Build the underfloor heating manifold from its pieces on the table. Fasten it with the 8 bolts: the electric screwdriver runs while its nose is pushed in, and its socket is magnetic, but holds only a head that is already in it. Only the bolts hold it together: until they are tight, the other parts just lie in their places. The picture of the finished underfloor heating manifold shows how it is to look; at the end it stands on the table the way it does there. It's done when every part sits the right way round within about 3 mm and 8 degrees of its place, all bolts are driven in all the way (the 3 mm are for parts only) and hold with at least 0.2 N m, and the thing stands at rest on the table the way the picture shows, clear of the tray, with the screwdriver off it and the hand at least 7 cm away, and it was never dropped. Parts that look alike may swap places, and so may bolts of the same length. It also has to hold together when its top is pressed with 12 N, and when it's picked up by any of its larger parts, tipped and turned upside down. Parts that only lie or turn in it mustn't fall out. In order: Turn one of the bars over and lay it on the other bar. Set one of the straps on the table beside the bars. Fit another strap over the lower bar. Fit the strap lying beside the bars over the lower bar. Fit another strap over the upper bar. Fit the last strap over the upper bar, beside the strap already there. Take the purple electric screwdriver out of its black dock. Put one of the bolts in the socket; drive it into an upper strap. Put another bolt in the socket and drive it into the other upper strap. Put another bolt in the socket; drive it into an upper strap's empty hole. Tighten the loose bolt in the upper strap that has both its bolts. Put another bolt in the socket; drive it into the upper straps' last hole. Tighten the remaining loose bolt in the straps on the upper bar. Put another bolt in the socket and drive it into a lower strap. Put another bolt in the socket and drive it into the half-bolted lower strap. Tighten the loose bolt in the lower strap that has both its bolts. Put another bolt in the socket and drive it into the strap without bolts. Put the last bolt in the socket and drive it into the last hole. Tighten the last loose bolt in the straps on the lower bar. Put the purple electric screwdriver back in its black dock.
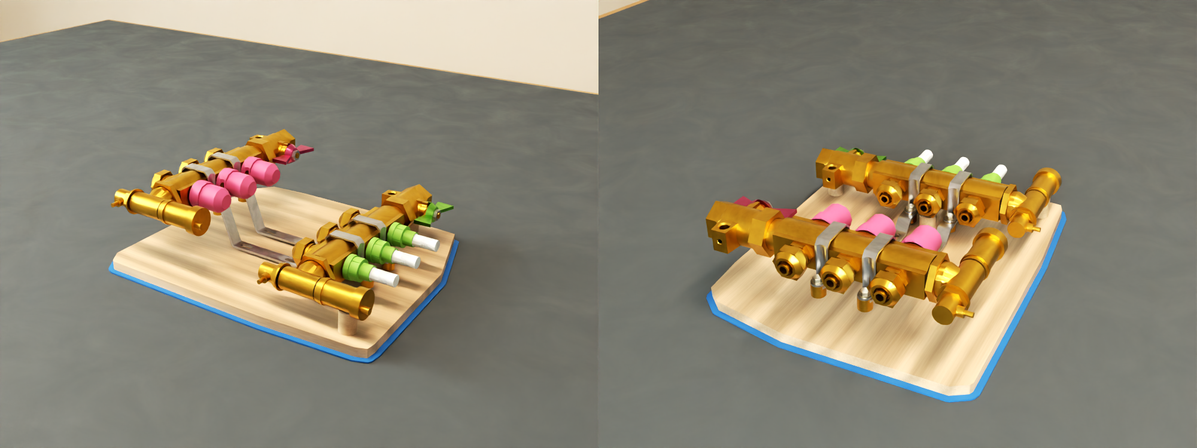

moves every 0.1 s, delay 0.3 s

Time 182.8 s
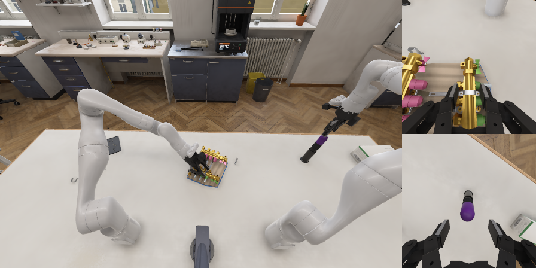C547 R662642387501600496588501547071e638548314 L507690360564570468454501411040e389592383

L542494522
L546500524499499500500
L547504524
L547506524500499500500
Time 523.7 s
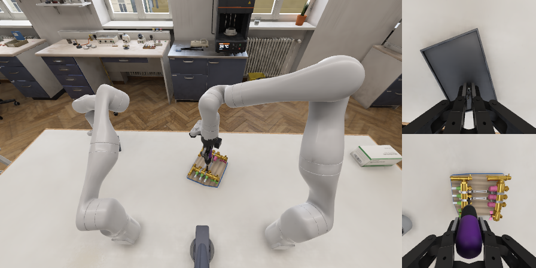C547 R507656363503600497545501589035e572540332 L348701421501600499401501489006e411589386

L501500491
L501502493
L501504496
L501504498
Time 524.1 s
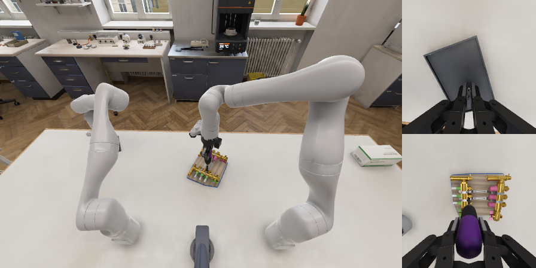C547 R507656363503600497545501589035e572540332 L348699419501600499401501489006e411587385

L500503499500500500506
hold
hold
hold
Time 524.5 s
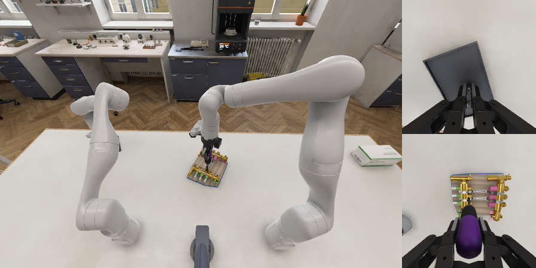C547 R507656363503600497545501589035e572540332 L348701417501600499401501489006e412587385

hold
L499499500
L499497500
L499493502
L499490504500500500496
L500489505
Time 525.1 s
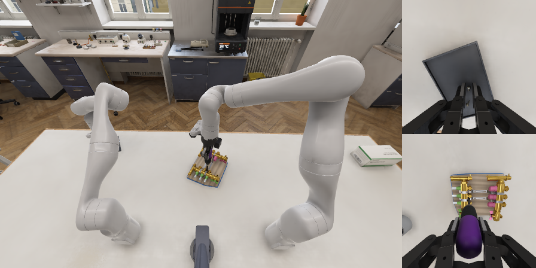C547 R507656363503600497545501589035e572540332 L348701417501600500401501489012e412587385

L500490505
L500491506
L500494505e501503502
hold
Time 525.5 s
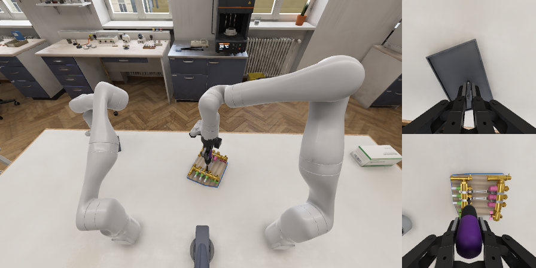C547 R507656363503600497545501589035e572540332 L348697418501600500401501489007e412585384

hold
hold
hold
hold
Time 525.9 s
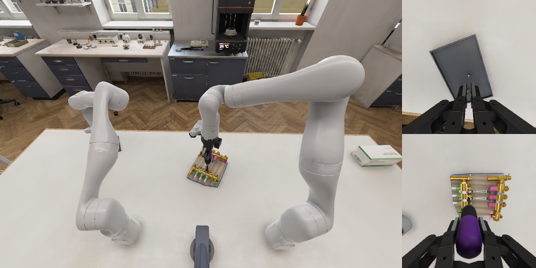C547 R507656363503600497545501589035e572540332 L348694420501600500401501489006e412586384

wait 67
R500499500 L500502500500501500500
R499497500 L500504500
R499494500 L500507500500502500500
R499490500 L500509500
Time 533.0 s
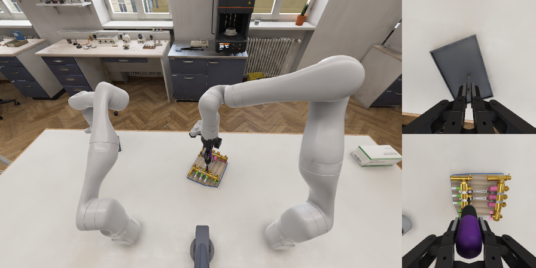C547 R507656363503600497545501589035e572540332 L348694420501600499401501489006e412586384

R500486500 L500510500500502500500
R500485501 L500510500
R500485501 L500508500500501500500
R499487500 L501506500
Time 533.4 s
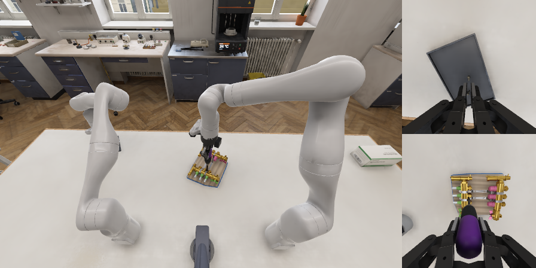C547 R507654363503600497545501589035e572540332 L348697420501600499400501491006e412587385

R500492499 L500504500
R500495500 L500502501
hold
hold
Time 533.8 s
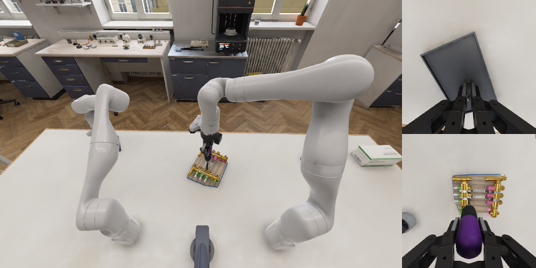C547 R507648363503600497545501589035e574538329 L348701420501600499400501493006e411589386

R500499500 L500501500500500500494
hold
hold
hold
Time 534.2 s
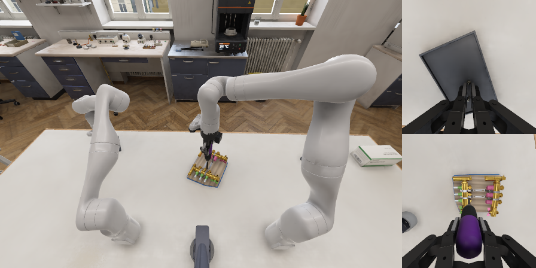C547 R507647363503600497545501589035e574538329 L348701420501600499400501493006e411589386

hold
hold
hold
hold
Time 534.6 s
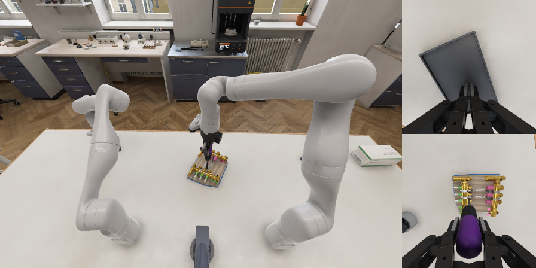C547 R507647363503600497545501589035e574538329 L348701420501600499400501493001e411589386

hold
hold
hold
hold
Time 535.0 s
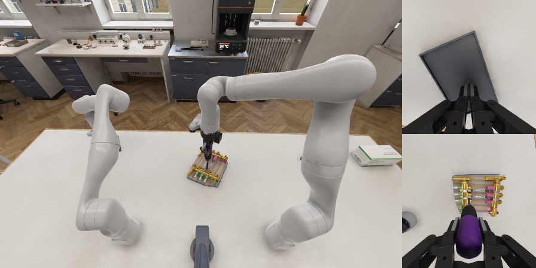C547 R507647363503600497545501589035e574538329 L348701420501600499400501493001e411589386

hold
hold
hold
hold
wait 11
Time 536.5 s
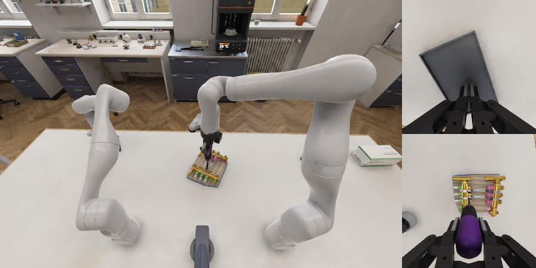C547 R507647363503600497545501589035e574538329 L348701420501600499400501493001e411589386

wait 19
R500498500 L500500500
R497494501 L500498500
R493489501500502500500 L501494500500502500500
R485482502500505500500 L504487499500506500500
R478477505500508500500 L509482497500511500500
R469474507500511500500 L515481494500519500500
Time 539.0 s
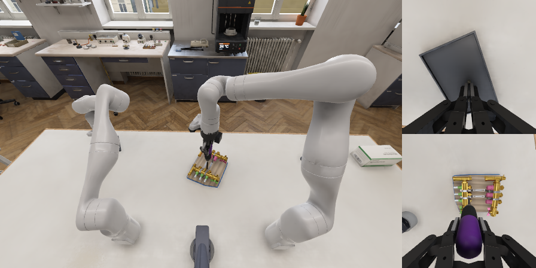C547 R507646363503600497545501589035e574538329 L348701420501600499400501493001e411589386

R462474507500514500500 L519482491500525500500
R456476508500515500500 L523485489500530500500e508466480
R456480509500515500500 L527489487500534500500e499459473
R460486509500514500500 L528491487500536501500e492459469
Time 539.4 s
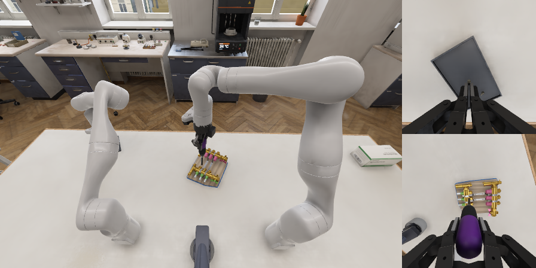C547 R498637365502600496555502584035e568540330 L351695419501600499400501510001e414582382

R465489508501512500500 L528492487499536501500e488463468
R475493506501509500500 L528493488500536500500e487468470
R485497503501506500500 L528494488500535500500
R494499502 L528495487500535499500e498480479
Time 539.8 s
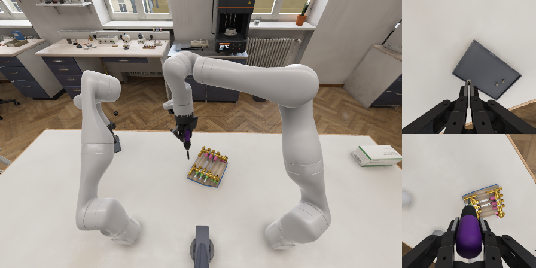C547 R479629369502600495572502569035e553547336 L362690413500600499417501556001e414566372

R498499500 L529495487500535499500
L527495486501535499500
L529495487501535499500
L528496487501535499500
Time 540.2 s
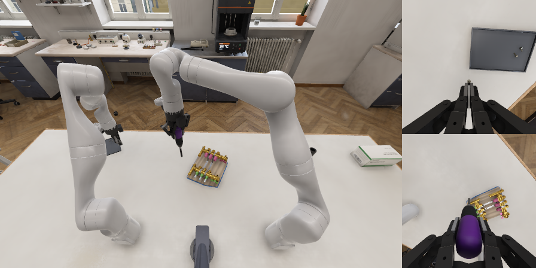C547 R472627371502600496578501562035e545551337 L375687408500600499457501591001e411555361

L528497487501535498500
R500499500 L529498487501535497500
L530497488502535496500
L531497487503535496500e483491483
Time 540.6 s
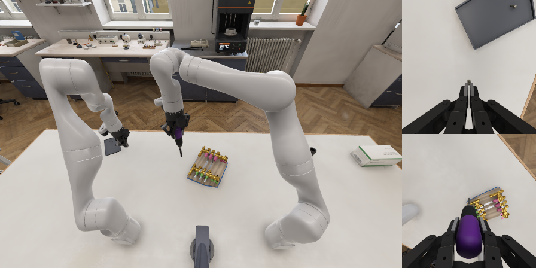C547 R472627371502600496578501562035e545550337 L387685402501600500509499600001e411549352

L531498487503535495500e472493482
L530498488504534495500e467496483
L528497488504533494500e465499484
L527498488505532493500e463502486
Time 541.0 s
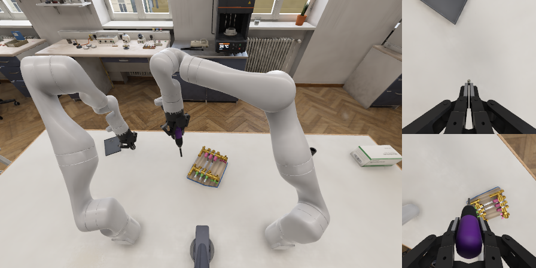C547 R472627371502600496578501562035e545550337 L400684396506600501558496581001e407544346

L527499489506531492500e463505488
L527500489507529491500
L526499490507528491500
L526500489508527491500e469510495
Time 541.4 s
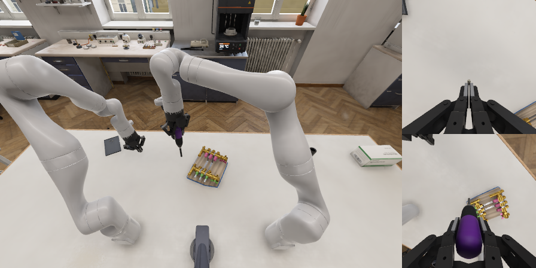C547 R472627371502600496578501562035e545550337 L412683390514599502590486542001e393543339

L526501490509527490500
L526501490510527489500
L527501491512526487500
L528501490513526486500
